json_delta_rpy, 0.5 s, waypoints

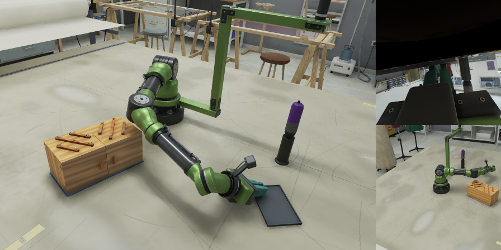R 221 499 782, -76 47 -45, -52 -85 0, 11. Camera 879 607 1348, -75 -42 -51, -52 85 6

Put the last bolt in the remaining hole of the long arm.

{"arm": {"position": {"x": -0.1, "y": -0.1, "z": -0.9}, "rotation": {"roll": 0.0, "pitch": 0.0, "yaw": -0.5}, "grip": 0.00}}
